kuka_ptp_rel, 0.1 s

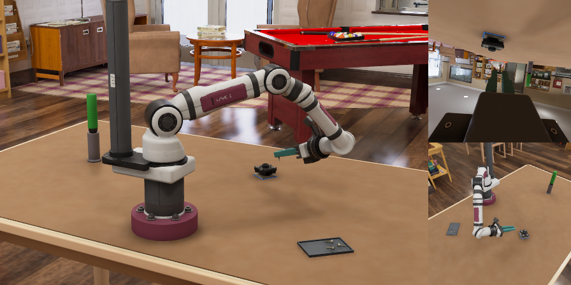R joints 44 69 69 24 109 1, 439 -136 100, 33 88 -35, -94 34 -4, 8. Camera -1351 -843 701, 85 44 -28, 46 -89 1

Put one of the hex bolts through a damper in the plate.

PTP_REL {A1 -1.36, A2 2.88, A3 -2.58, A4 2.80, A5 0.79, A6 0.59}
GRIP(0.4)
